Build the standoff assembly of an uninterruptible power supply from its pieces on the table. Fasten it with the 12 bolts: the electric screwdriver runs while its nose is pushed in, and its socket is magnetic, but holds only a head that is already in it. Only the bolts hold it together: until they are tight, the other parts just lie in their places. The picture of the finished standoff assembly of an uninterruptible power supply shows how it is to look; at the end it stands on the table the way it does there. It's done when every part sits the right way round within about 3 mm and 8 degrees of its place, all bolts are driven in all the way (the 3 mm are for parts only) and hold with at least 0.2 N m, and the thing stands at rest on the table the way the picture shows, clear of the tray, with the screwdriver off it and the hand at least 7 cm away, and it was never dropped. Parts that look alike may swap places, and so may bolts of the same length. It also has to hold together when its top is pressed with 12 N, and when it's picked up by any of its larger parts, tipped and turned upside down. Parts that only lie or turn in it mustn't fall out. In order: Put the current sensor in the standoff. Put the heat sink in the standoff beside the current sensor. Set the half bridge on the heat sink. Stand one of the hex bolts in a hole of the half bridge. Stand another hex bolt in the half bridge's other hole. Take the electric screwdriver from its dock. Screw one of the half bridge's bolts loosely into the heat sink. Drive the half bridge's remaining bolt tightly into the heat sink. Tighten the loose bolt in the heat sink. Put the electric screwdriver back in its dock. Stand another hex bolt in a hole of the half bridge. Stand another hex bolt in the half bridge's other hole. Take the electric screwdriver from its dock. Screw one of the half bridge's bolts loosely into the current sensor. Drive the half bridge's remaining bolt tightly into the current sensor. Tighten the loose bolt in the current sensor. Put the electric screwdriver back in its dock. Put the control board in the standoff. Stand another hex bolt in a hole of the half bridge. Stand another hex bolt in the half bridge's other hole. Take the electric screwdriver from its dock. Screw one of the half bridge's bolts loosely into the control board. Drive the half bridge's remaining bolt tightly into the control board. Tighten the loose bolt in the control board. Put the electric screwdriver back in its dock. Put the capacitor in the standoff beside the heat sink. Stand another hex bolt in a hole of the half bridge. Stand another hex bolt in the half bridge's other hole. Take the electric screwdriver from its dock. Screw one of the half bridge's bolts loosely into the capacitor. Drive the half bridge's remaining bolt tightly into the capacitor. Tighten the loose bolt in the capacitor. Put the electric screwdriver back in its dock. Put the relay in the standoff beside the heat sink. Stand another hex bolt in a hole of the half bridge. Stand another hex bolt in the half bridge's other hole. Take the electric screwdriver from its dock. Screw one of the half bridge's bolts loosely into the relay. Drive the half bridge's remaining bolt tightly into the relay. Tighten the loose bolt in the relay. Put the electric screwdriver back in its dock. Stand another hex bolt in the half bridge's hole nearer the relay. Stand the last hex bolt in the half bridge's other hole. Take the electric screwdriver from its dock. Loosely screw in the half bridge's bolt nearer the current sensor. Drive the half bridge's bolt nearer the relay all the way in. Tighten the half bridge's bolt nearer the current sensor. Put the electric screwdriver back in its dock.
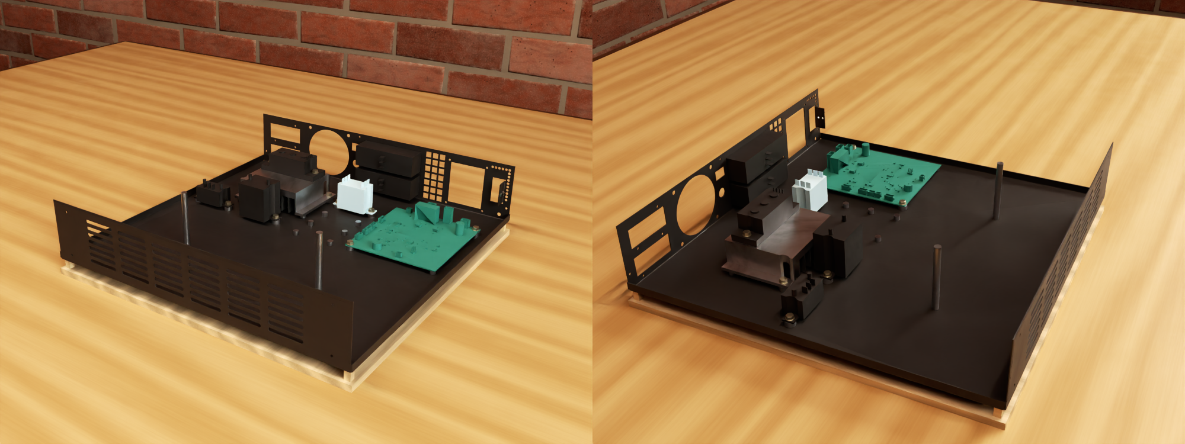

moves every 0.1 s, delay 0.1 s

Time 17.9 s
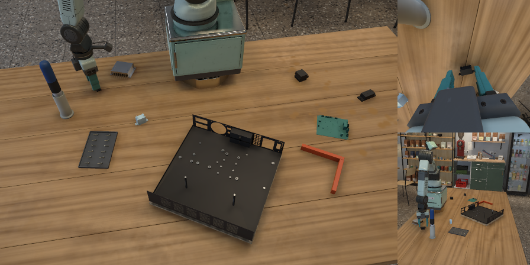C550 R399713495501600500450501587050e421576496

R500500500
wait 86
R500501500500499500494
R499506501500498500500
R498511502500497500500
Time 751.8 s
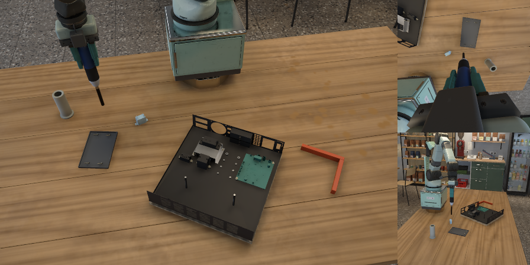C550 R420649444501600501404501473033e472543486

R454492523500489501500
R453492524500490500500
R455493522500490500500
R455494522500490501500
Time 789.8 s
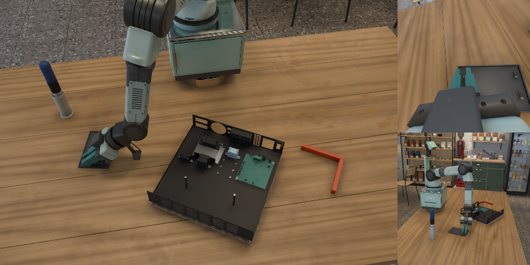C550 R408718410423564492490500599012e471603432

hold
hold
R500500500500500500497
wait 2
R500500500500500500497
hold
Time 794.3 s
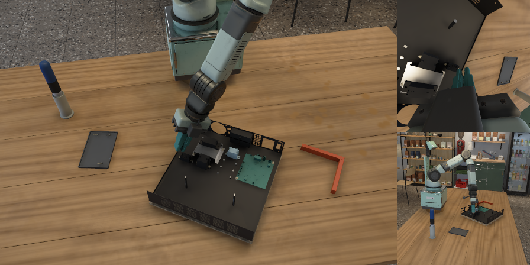C550 R485704411463592484413460471006e541583451

R547496504525472504500
R545496504527474505500
R541496504526477505500e520520511
R537498505525479503500
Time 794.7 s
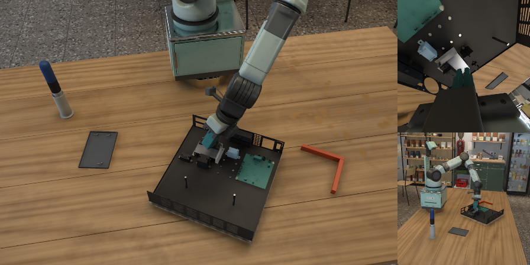C550 R505701412460592502438475426006e559591462

R526502505521484502500
R511510504512491501500
R502512503505496500500
R500507502
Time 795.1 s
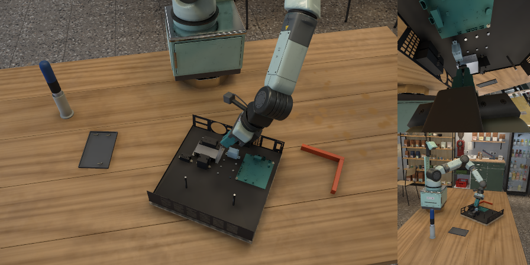C550 R517702414454587518459496409006e562598462

hold
hold
hold
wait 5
R500500500501500500500
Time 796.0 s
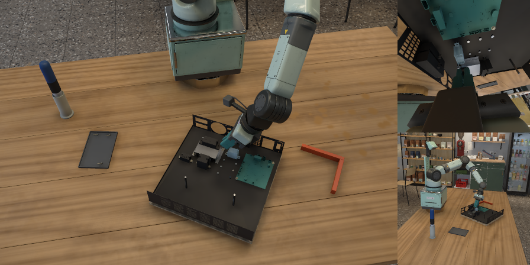C550 R517704415454587519460499408006e562599462

hold
hold
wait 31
R498501501
R497502501
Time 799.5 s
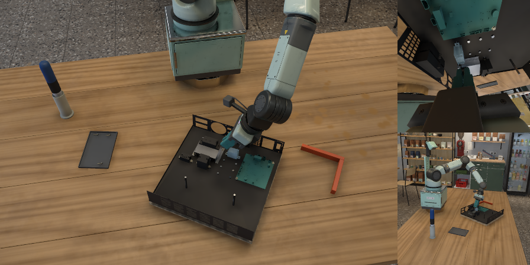C550 R517704415454587519460499408006e562599461

R496503501
R496504502
R496503502e502503501
R497503502
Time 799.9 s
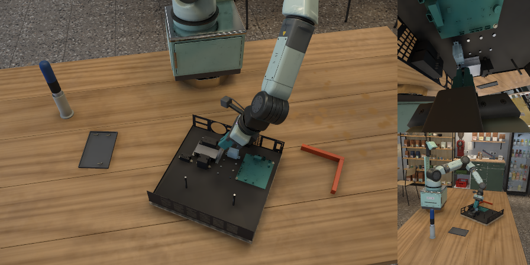C550 R515706415454587519460499408006e562599461

R497503502
R498502501
R499501500
R500501500
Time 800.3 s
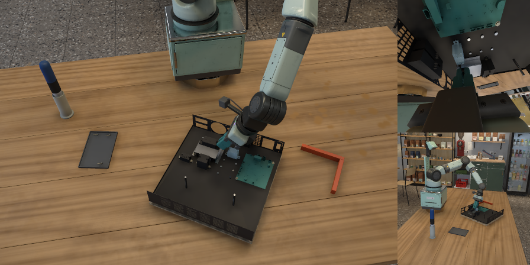C550 R514707416454587520460500408006e562600461

R500502500
R501502499
hold
R500501500
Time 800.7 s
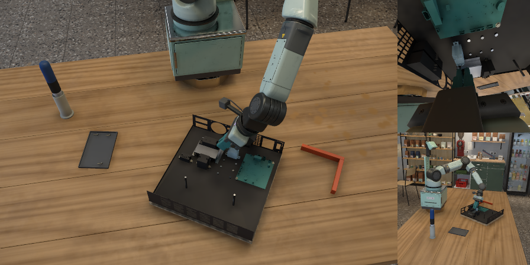C550 R514707416454587520460499408006e562601461

R499501501
R499502500
hold
R500500500
R499501500
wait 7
R499500500
R499499500
hold
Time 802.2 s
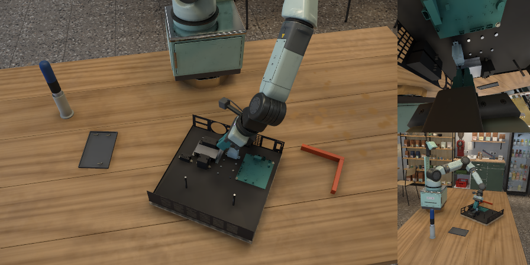C550 R514707416454587520460500408006e562601460

hold
hold
R500501501
R500502501
R500502501
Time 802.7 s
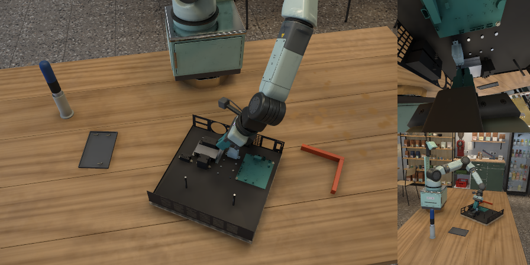C550 R514707416454587519460499408006e562601460

R500503500
hold
R500501500
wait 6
R499502500
R499501500
R499500501
R500500500
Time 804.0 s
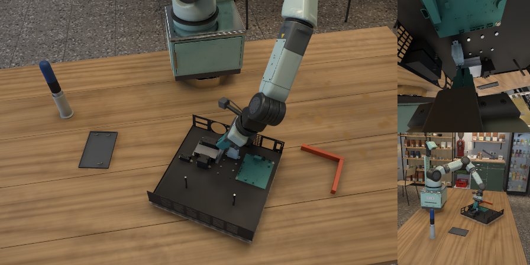C550 R514707416454587520460499408006e562601460

R501500499
hold
hold
R500501500
R500502499
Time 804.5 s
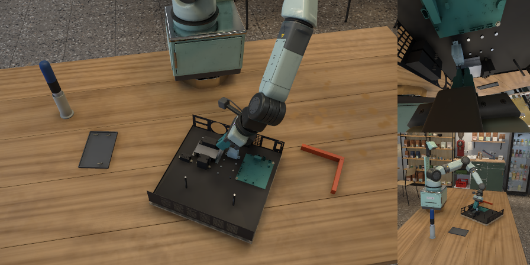C550 R514707416454587520460499408006e562601460

R500503499
R500500500
R500501500
hold
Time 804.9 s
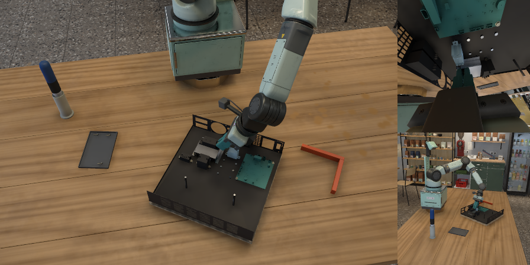C550 R514707416454586520460500408006e562601460

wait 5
R499501499
R499500499
R500499500
R501499501
R502500500
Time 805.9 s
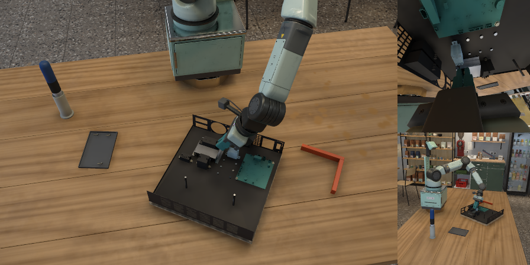C550 R514707416454587520460500408006e561601460

hold
R501501500
hold
R500502500
R500502501
R500500500
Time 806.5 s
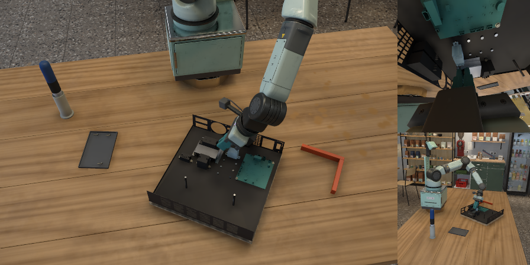C550 R514707416454587519460499408006e562601460

R500501501
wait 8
R500500501
R499500500
R498500499
hold
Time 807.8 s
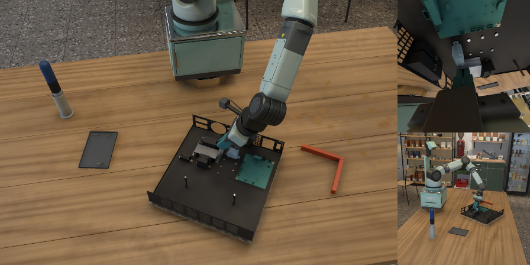C550 R514707416454587519460499408006e562600460

hold
R500502500
hold
R500500500
R500501501
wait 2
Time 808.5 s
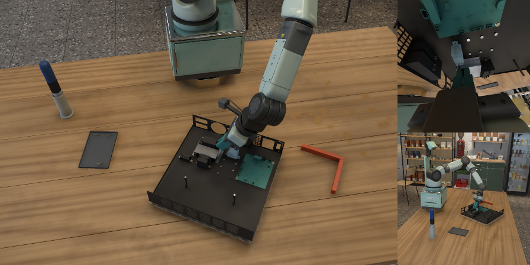C550 R514707416454587519460499408006e561600460

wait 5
R500499501
R500498501
hold
R500499500
hold
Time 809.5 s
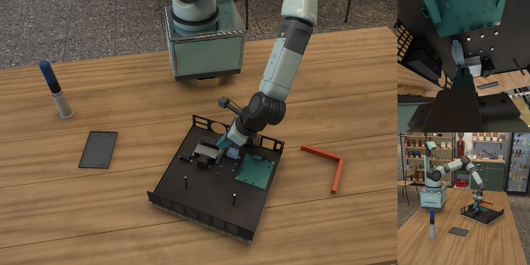C550 R514707416454587519460499408006e561600460

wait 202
R501500500
R502500499
hold
R500501500
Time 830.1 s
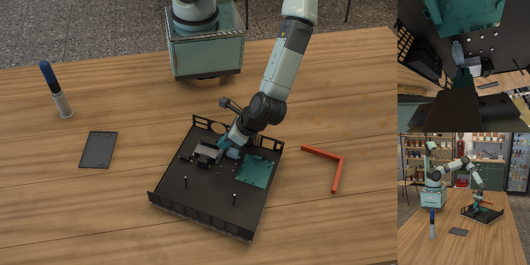C550 R514707416454587519460499408006e561600460

R500502500
R500502500
R500502500
hold
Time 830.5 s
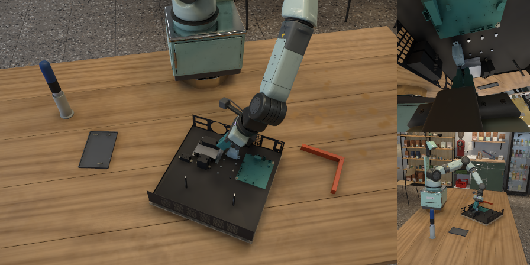C550 R514707416454587520460499408006e561600460

R500502501
hold
R500500500
R500501501
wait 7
R501501501
R501500501
hold
R500500499
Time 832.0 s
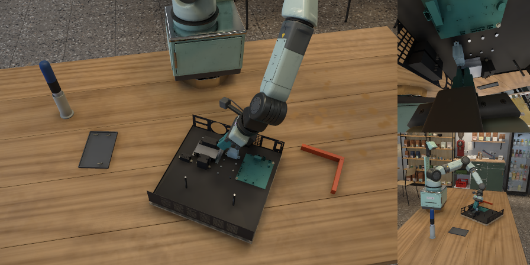C550 R514707416454587519460499408006e562600460

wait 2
R500501501
hold
R500502501
R500502500
R500500500
R499501500
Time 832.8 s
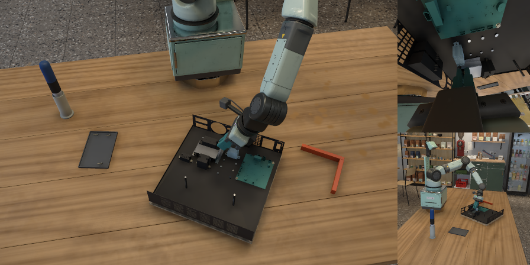C550 R514707416454587520460499408006e562600460

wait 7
R499500500
hold
R499500499
R499500498
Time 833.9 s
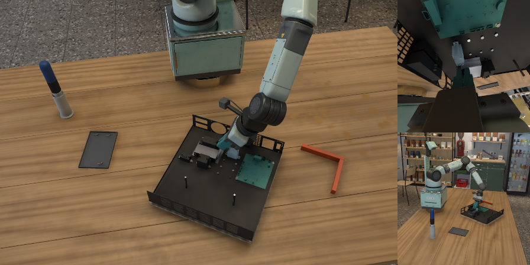C550 R514707416454587520460499408006e561600460

hold
R500501500
R500501500
R500502500
R501502500
R500500500
R501501500
hold
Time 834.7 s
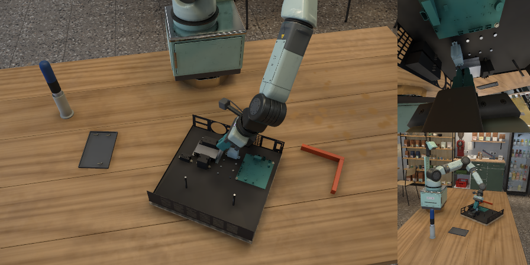C550 R514707415454586520460499408006e561600460

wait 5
R501501499
hold
R501500499
R502499500
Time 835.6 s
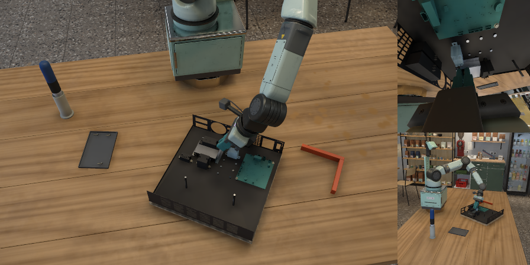C550 R514707415454586520460500408006e561601460

R502500500
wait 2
R500501500
hold
R500502500
hold
R500500500
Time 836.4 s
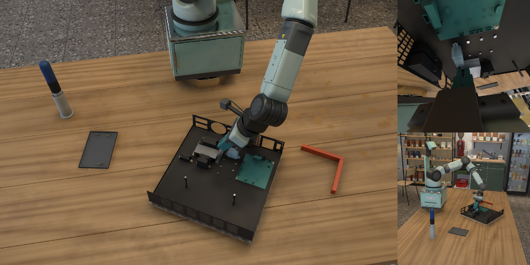C550 R515707415454587520460499408006e561601460

R500501501
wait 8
R500500501
R499500502
R498500502
hold
R499500501
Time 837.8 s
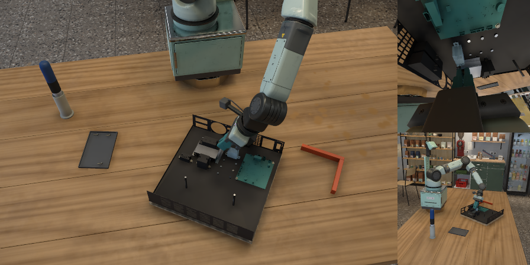C550 R514707416454587519460499408006e561600460

R499501501
hold
R500501499
R500501499
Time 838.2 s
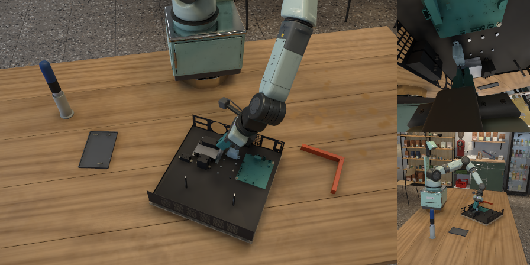C550 R514708416454587520460499408006e561600460

R500501500
hold
R501501501
hold
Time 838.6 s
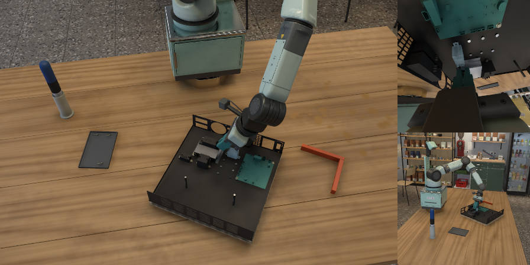C550 R514708416454587519460499408006e561600460

R500500501
R499500500
hold
R500501500
R500502500
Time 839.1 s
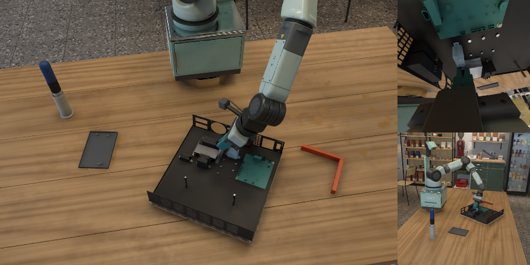C550 R514708416454587519460499408006e561600460

hold
R500502500
hold
R500502500
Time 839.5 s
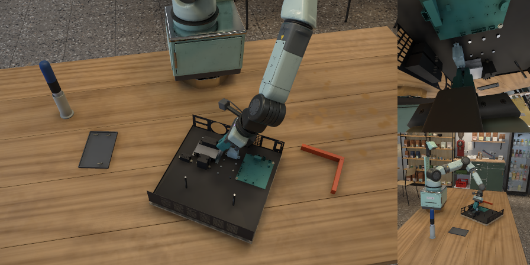C550 R514709416454587519460499408006e561601460

R500502500
R500502500
R500503500
R500500500
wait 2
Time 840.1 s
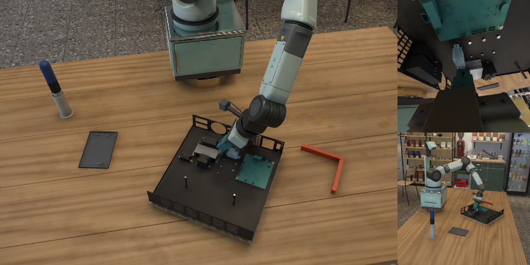C550 R514709416454586520460499408006e561601459

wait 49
R500499500500500500509
hold
hold
hold
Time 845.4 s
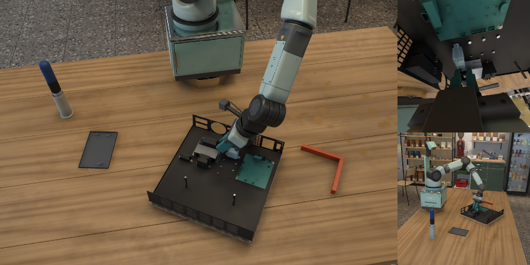C550 R514709416454587519460499408015e561601459

R500498500
R501494499
R499487499497502500500
R496480500494505500500
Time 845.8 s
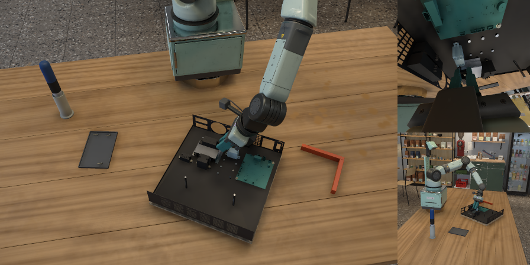C550 R514707416454587519460499408015e561600460

R488480501487511499496
R476487503479518498500
R469493505476523497500
R466496506475525496500e485478499
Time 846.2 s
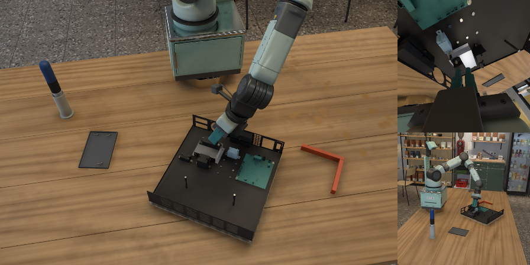C550 R507700417459591507442479421011e560590463

R463497507475527496500
R462498508478528497500
R461499508480529498500
R461500508482529498500
